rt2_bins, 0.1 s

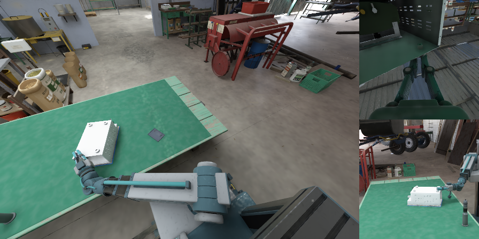R 561 509 159, 95 29 8, -29 96 2, 6. Base. Head -28 50. Camera 23 133 806, 57 -31 -76, -47 -88 0

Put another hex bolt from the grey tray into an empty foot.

0 128 128 128 128 128 128 199 128 128 128 128 128
